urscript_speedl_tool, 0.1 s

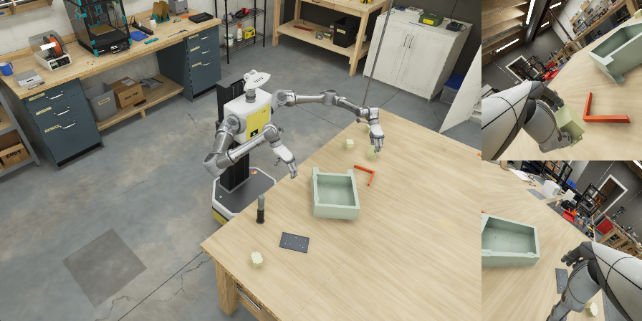R 221 1245 1283, 0 100 0, 71 0 -71, 104, tips 9 -10 133, 25 112 135, 7 113 135, -11 113 131. L 831 1417 1639, 11 95 -29, -11 30 95, 44, tips 14 -21 134, 26 -80 135, 7 -81 135, -11 -47 60. Base. Camera 1554, -1 68 74, 100 1 0

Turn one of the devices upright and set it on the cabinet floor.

speedl(in_tool([0.000, 0.000, 0.000, 0.00, 0.00, 0.00]), a=5) # right
rq_move(0) # right
set_thumb([0.000, 0.000, 0.000]) # right
set_index([0.000, 0.000, 0.000]) # right
set_middle([0.000, 0.000, 0.000]) # right
set_ring([0.000, 0.000, 0.000]) # right
speedl(in_tool([0.144, -0.165, 0.005, -0.02, 0.04, 0.13]), a=5) # left
rq_move(185) # left
set_thumb([0.000, 0.000, 0.000]) # left
set_index([0.000, 0.000, 0.000]) # left
set_middle([0.000, 0.000, 0.000]) # left
set_ring([0.000, 0.000, 0.000]) # left
set_base([0.000, 0.000, 0.00])
